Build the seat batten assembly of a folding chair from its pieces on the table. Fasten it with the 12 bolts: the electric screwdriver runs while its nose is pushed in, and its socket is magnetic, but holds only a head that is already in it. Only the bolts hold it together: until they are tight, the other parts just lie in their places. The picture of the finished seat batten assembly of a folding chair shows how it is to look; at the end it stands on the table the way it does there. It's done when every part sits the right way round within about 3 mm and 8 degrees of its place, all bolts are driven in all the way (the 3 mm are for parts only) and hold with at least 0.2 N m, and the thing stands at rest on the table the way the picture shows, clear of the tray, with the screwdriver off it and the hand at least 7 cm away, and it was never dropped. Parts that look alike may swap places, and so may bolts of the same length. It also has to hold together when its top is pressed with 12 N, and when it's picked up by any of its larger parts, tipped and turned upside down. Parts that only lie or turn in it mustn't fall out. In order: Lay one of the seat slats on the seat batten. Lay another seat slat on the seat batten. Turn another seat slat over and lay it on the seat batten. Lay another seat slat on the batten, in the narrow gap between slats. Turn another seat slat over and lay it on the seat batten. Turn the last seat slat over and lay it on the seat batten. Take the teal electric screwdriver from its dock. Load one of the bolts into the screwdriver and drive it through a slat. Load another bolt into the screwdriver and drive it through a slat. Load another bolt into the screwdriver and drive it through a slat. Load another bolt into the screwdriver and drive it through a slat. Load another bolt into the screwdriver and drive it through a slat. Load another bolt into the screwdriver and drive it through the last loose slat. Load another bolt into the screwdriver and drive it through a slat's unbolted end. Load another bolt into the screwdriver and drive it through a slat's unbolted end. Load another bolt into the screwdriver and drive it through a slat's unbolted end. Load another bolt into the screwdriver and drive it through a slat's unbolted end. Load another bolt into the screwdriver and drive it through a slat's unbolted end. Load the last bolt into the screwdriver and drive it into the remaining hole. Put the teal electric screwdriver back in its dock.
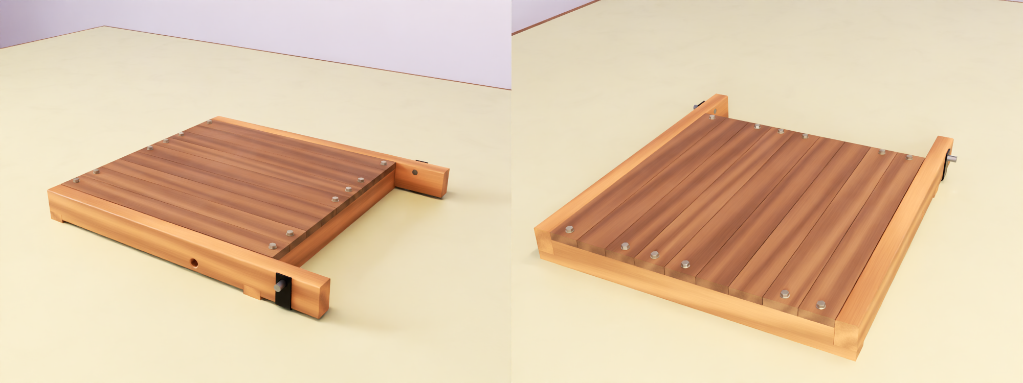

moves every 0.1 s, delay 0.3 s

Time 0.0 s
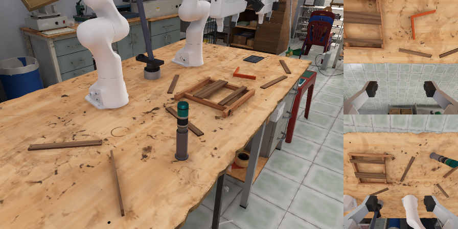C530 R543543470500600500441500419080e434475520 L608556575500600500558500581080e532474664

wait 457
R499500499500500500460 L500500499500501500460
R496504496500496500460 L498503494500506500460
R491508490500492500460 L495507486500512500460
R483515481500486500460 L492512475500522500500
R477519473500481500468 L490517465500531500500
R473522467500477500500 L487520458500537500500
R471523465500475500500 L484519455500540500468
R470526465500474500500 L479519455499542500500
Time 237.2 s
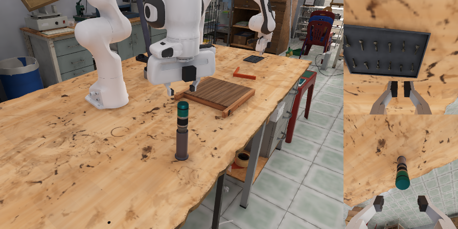C530 R504580420500600501591500541059e439477505 L653631692500600500557500582010e583493664

hold
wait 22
R500501500
R501506500 L500506501
R501512501 L500513502
R500521502 L499517501
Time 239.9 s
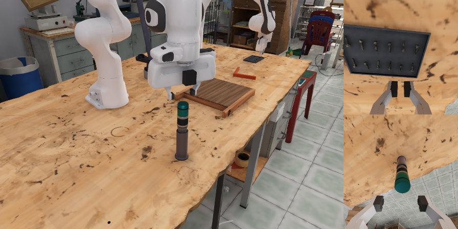C530 R504582420500600500591500541059e440477505 L653631692500600500557500582010e583493664

R499527501 L499514500
R498528501 L499511500
R500524500 L500507500
R500517500
R500513501
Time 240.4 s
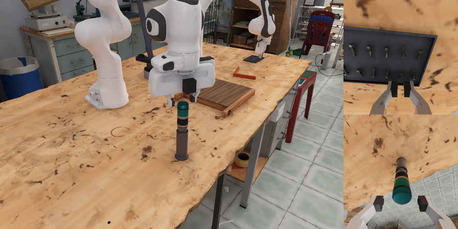C530 R505590421499600500591501541059e443479502 L652637692500600500557500582010e587497665

R500506500
L500500500
hold
R500499500500500500460
R500499500500500500460
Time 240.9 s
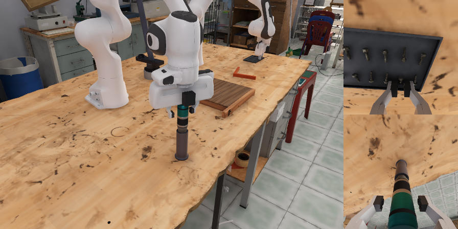C530 R505599421500600500591500541059e447481499 L652638692500600500557500582010e588498665

R500500500500500500460
hold
hold
R500500500500500500460
R500500500500500500464
hold
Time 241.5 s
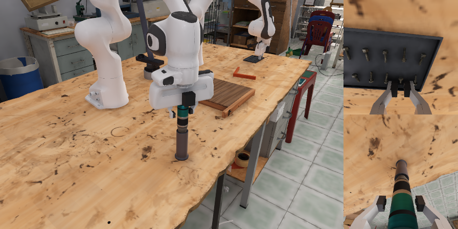C530 R505599421500600500591500541043e447481499 L652638692500600500557500582010e588498665

hold
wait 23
L500500500500500500497
hold
L500500500500500500497
hold
